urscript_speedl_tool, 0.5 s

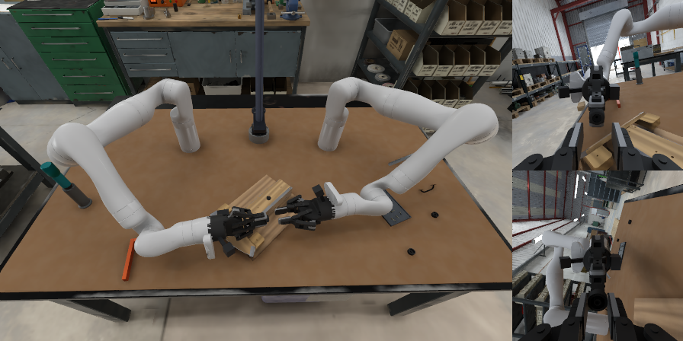R 8 629 340, 98 1 21, 3 98 -20, 21. L 89 630 357, -98 -1 -20, -20 21 96, 31. Camera 772, 0 76 65, 100 0 0

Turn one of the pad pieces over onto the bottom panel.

speedl(in_tool([0.000, 0.000, 0.000, 0.00, 0.00, 0.00]), a=5) # right
rq_move(204) # right
speedl(in_tool([-0.001, -0.001, 0.021, 0.00, 0.00, 0.00]), a=5) # left
rq_move(162) # left
